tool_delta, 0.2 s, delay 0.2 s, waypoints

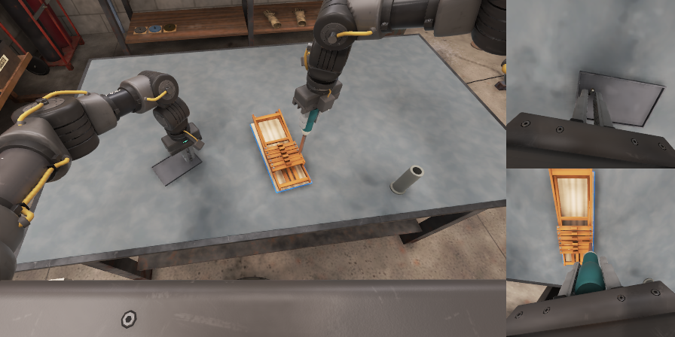R 157 493 466, 0 100 2, 87 0 50, 34. L -223 678 473, 0 100 0, -78 0 -62, 12. Base. Head 0 58. Camera 693, 0 85 53, 100 0 0

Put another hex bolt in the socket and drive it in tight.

R492499491500499499466 L500500500500500500499 B500500500 E498500
